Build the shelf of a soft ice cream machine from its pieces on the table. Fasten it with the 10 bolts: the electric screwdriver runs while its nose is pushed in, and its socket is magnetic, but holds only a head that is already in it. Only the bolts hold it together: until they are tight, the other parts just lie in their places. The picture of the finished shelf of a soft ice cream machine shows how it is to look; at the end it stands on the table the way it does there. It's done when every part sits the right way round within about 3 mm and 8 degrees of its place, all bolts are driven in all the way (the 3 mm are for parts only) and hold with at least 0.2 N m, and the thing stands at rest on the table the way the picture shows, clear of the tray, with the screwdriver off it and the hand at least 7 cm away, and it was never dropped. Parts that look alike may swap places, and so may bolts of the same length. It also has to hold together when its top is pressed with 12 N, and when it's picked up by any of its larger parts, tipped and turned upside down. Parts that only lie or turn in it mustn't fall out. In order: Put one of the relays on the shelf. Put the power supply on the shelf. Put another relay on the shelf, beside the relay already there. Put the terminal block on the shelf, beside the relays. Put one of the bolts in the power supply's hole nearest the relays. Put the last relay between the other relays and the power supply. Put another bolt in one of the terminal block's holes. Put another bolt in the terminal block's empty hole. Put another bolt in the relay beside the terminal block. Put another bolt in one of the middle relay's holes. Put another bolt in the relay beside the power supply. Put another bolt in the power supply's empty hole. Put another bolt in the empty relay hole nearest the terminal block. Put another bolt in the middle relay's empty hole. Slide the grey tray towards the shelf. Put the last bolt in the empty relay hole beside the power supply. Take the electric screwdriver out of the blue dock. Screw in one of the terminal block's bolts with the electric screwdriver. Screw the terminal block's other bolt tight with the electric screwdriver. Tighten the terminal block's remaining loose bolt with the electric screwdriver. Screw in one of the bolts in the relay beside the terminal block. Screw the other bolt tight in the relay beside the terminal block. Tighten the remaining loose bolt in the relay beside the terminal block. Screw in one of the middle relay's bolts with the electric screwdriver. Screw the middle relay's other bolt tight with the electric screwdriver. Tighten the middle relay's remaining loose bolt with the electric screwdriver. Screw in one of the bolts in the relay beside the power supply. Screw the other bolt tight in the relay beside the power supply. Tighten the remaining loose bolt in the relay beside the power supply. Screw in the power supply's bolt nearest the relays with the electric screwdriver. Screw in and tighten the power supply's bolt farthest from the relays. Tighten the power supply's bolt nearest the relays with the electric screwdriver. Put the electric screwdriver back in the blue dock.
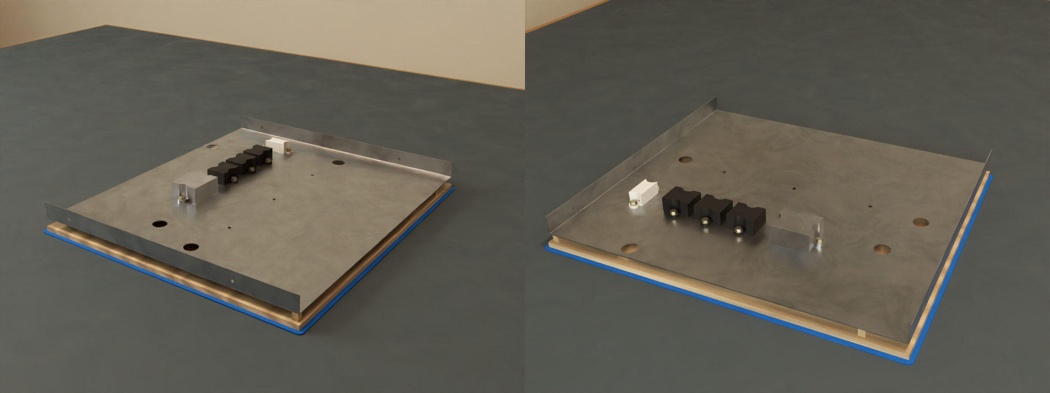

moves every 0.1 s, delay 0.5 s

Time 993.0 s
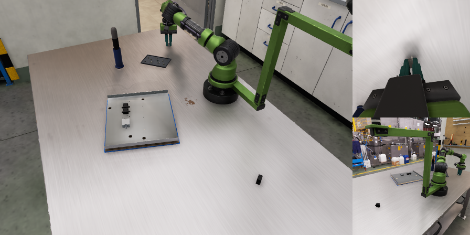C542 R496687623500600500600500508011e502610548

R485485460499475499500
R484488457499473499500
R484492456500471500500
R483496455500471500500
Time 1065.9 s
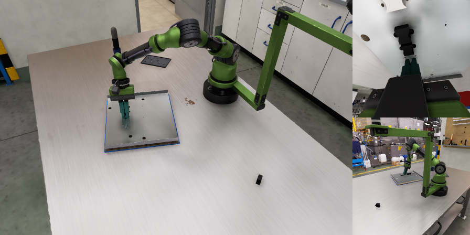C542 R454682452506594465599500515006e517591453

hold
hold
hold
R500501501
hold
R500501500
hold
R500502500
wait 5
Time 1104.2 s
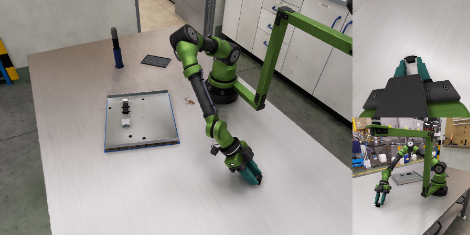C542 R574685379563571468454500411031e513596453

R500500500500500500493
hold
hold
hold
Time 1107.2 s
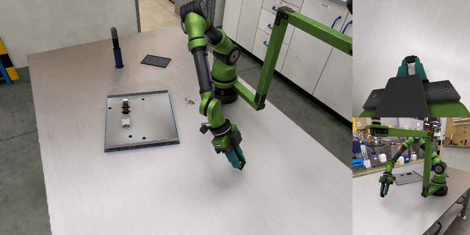C542 R560676388548582469445501417022e522576465

R448497525514510512500
R448497525514511512500
R449498526515510512500
R451498528515510511500
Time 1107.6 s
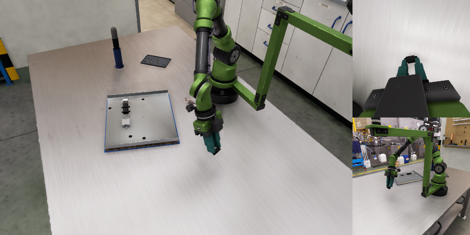C542 R537671402523595479431501428022e532567473

R453499531515510510500
R454499534516510509500
R456500536516510509500
R457500536516511509500
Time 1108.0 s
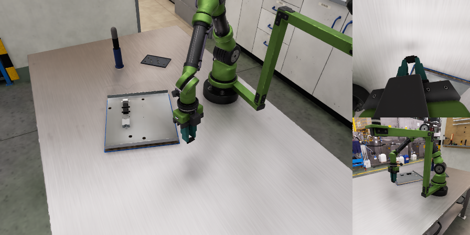C542 R515670413503600497420501440022e535566474

R456502534517511507500
R455504531517510506500e484521478
R455506530517509506500
R455507528516509506500
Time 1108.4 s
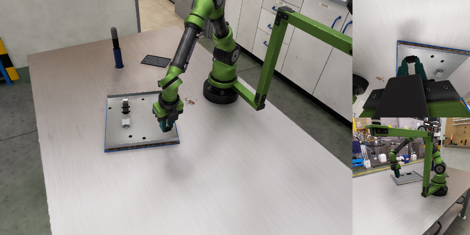C542 R494669427490597521412501453022e532568470

R457509526515509505500
R461511524514508504500
R473511517510506503500
R486511509506503501500
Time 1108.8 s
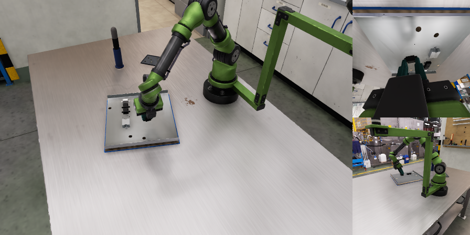C542 R475670442486588546405501468022e526575464

R494507503
hold
hold
hold
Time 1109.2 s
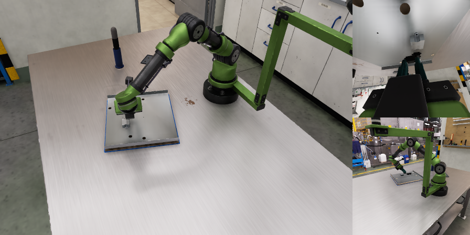C542 R459673453488576564402501480022e516589455

hold
hold
hold
hold
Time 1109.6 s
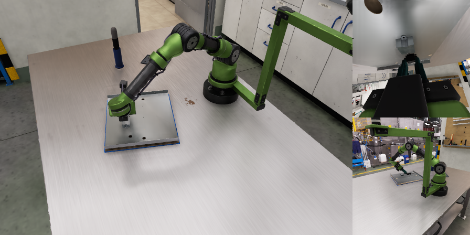C542 R453676457489570571401501484022e513594454

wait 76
R500503500500501501500
R500507500
R500508500
R500507500
R500505500
R500504499
R500503499
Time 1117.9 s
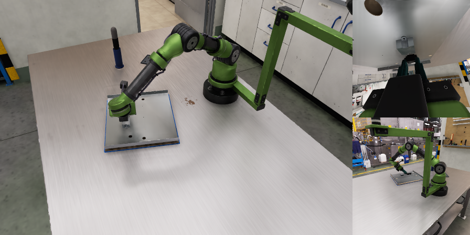C542 R453677456489570570401500485022e513594453

hold
hold
hold
R501503500
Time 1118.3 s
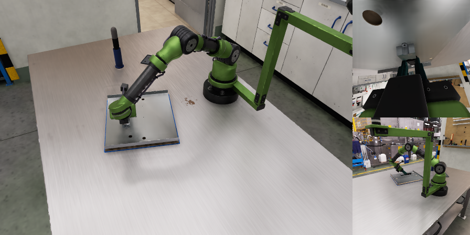C542 R453680456489570571401500485022e513596453

hold
R500502500
hold
R500502499
hold
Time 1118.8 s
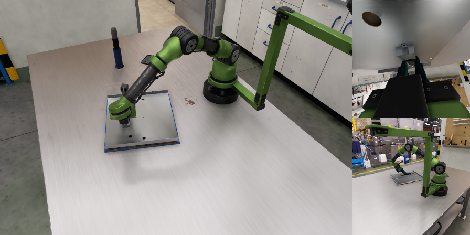C542 R453680456489570571401500485022e512596453

R501502499
R502502500
hold
R502502501499500499500
R501502501
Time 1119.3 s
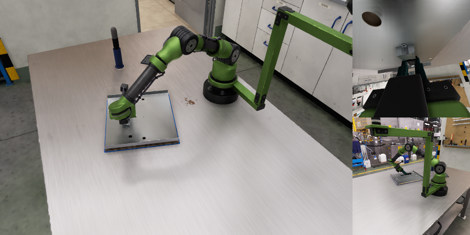C542 R453680456489570571401500485022e512596453

R500501502
R499501502
hold
R499501501
R500501501
